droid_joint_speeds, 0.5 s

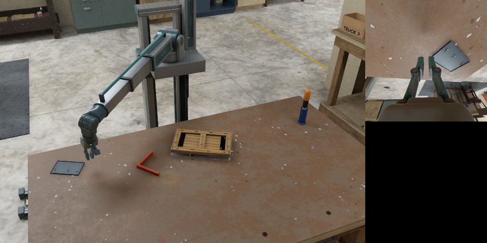R joints 40 86 221 221 -12 -90 122, 692 -606 80, -19 -12 -97, 32 -95 5, 11. Torso joints 640. Base. Camera 2134 -567 1209, -79 25 -56, 31 95 -2

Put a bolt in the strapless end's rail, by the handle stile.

[0.13, -0.01, 0.031, 0.031, 0.18, 0.06, 0.55, 0.89, 0.000, 0.000, 0.000, 0.000]
